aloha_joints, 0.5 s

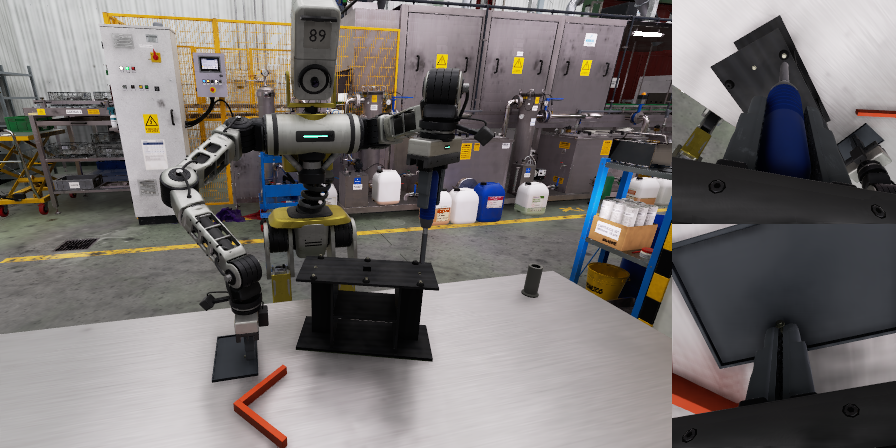R joints 69 32 -101 67 81 -63 -51, 504 -223 15, 0 0 -100, -100 1 0, 2. L joints 106 15 -95 47 103 -100 62, 579 146 380, -2 -1 -100, 49 -87 0, 29. Torso joints 464. Base. Camera 1197 -186 570, -92 21 -34, 22 97 1
[1.846, 0.265, -1.657, 0.812, 1.794, -1.745, 1.074, 0.26, 1.196, 0.565, -1.756, 1.165, 1.412, -1.095, -0.888, 0.02, 0.464, 0.000, 0.000, 0.000]

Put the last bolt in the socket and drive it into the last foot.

[1.688, 0.482, -1.498, 0.989, 2.019, -1.719, 1.096, 0.00, 1.259, 0.600, -1.755, 1.258, 1.432, -1.130, -0.974, 0.00, 0.467, 0.000, 0.000, 0.000]
